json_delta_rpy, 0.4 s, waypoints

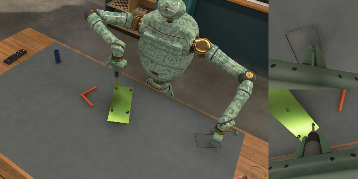R 405 -164 971, -1 0 -100, -1 -100 0, 33. L 395 545 789, 0 0 -100, 100 7 0, 8. Base. Camera 1310 405 1930, -63 -30 -71, -51 85 9

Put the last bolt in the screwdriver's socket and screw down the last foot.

{"right": {"position": {"x": 0.1, "y": -0.2, "z": -4.4}, "rotation": {"roll": 0.4, "pitch": 0.1, "yaw": 0.0}, "grip": 0.21}, "left": {"position": {"x": 0.0, "y": -2.5, "z": -6.7}, "grip": 0.08}}
